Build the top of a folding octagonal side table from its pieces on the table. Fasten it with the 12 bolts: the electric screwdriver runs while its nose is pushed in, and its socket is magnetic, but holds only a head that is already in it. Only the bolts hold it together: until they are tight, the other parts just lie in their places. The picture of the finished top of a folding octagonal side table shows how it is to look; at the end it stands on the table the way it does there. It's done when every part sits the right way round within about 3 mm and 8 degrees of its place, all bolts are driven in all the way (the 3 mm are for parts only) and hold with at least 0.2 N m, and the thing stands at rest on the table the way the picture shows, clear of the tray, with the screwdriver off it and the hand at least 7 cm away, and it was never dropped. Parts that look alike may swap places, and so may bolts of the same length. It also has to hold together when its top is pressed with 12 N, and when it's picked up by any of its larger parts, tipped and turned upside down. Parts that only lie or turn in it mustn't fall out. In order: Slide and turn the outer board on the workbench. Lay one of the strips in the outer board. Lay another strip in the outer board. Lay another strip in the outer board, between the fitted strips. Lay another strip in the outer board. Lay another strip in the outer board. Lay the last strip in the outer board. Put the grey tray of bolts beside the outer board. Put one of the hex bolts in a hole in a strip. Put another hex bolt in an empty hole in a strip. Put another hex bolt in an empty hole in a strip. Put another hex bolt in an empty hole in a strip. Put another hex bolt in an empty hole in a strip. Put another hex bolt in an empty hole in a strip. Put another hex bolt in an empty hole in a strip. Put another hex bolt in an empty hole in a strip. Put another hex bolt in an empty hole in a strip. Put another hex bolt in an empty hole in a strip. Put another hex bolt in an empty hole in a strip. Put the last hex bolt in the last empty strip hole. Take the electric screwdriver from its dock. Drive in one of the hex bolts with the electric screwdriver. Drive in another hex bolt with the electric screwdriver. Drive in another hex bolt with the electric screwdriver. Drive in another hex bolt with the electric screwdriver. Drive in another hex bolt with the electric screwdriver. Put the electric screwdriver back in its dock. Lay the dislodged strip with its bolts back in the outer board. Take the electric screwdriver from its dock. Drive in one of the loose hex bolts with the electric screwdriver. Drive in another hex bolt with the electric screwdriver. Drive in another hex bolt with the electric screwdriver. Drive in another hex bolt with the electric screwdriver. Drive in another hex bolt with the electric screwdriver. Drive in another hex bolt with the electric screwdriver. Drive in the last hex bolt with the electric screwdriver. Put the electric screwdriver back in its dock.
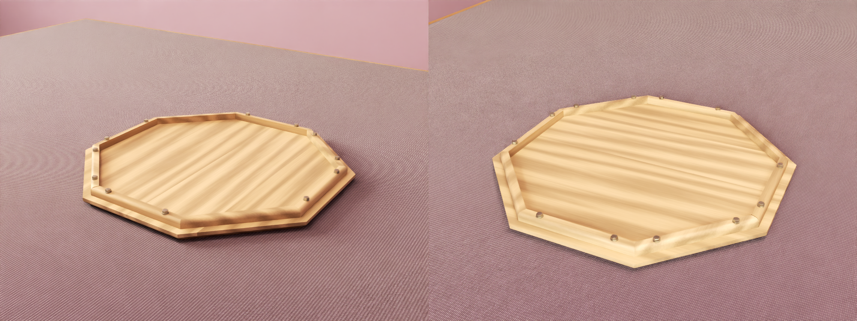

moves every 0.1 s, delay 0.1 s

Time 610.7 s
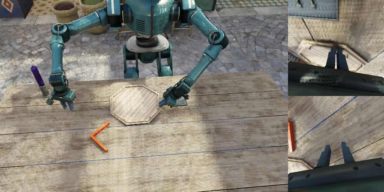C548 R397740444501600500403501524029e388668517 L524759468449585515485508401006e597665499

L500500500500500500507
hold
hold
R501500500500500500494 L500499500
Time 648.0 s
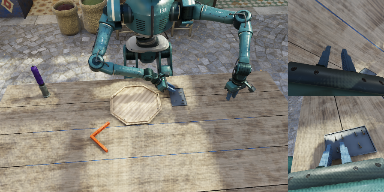C548 R550756497576564507510499400011e434701495 L625740465499600499409499458030e634656533

R500511501
R500511500
R500510500
R500509500
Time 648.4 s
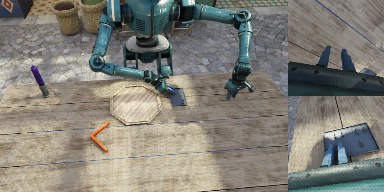C548 R550760496576564507510499400011e434703495 L625740465499600499409499458030e634656533

R500506501
hold
R500500500
R500500500500499501489
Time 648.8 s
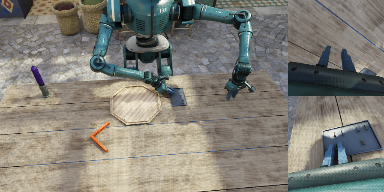C548 R550762497576564507510499400011e435703496 L625740465499600499409499458030e634656533

hold
R500500500500500500500
hold
hold
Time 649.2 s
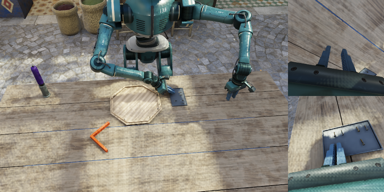C548 R550762497576565507510499401006e435703496 L624740465499600499409499458030e634656533

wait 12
R500499500
R500495500
R498490499500500501500
R492485496499500504500
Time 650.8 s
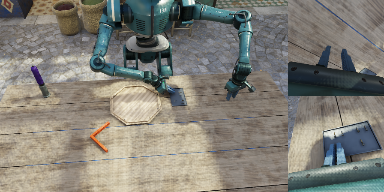C548 R549759497575565507510499401006e434702495 L625740465499600499409499458030e634656533

R482483492499500508500
R469487487499500514500e487470488
R457494483498499519500
R451496480498499522500
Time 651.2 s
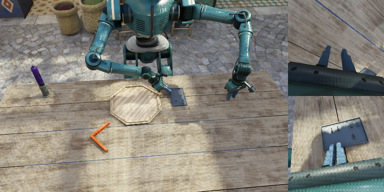C548 R535755491560580505511499401006e429692491 L625740465499600499409499458030e634656533

R448496480498500523500
R448496480498500523500
R448497480498500523500
R448498480498500524500e495473496
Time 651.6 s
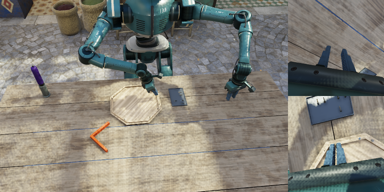C548 R513753482531595502511499401006e424680489 L624740465499600499409499458030e634656533

R447499480498499524500
R447499480498499523500
R447498481498500523500
R448496480498500523500
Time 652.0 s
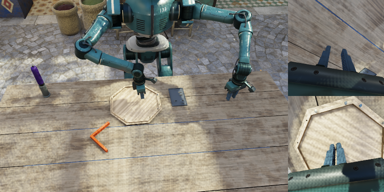C548 R494753475503600500511499401006e422671489 L625740465499600499409499458030e634656533

R448496480498500524500
R449495482498500524500e504484497
R449494483498499523500
R450494484498499523500
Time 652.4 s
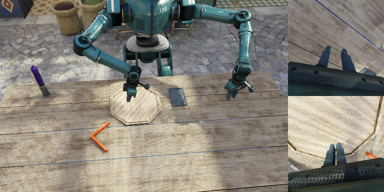C548 R470750466467594496512501401006e422665488 L625740465499600499409499458030e634655533

R453496484498500521500
R463502486498500517500
R474509490499500512500
R487514495499500507500
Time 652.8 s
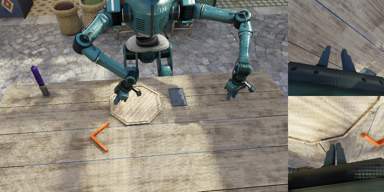C548 R456752462448585495512501401006e424665487 L625740465499600499409499458030e634655533

R496514497
R500511499
R500507500
R500503500
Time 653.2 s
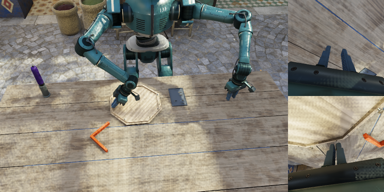C548 R455756461446584494512501401006e425667487 L624740465499600499409499458030e634655533

hold
hold
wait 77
R500501499501500500500
R500502499502500500500
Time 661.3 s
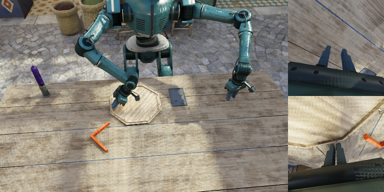C548 R455757461446584495512501401006e425668487 L625740465499600499409499458030e634655533

R501502499503500500500
R501502499503499501500
R500502499
R500502500
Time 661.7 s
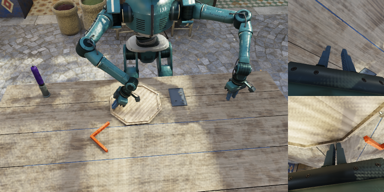C548 R455758460445584497512505401006e427668486 L625740465499600499409499458030e634655533

R500502500
R500502499
hold
R499501499
